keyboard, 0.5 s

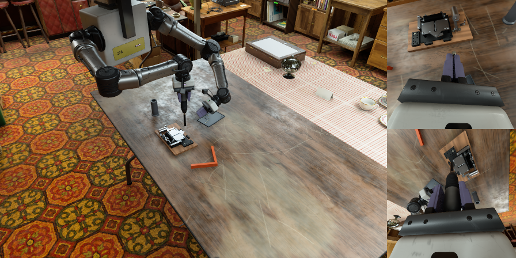R -63 781 1244, 0 100 0, -98 0 -20, 32. L 11 998 1416, -81 45 -37, -29 24 93, 2. Base. Camera 1083, -1 62 79, 100 2 0

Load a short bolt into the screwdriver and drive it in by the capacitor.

R> d35 r1 w99 x32 L> x2
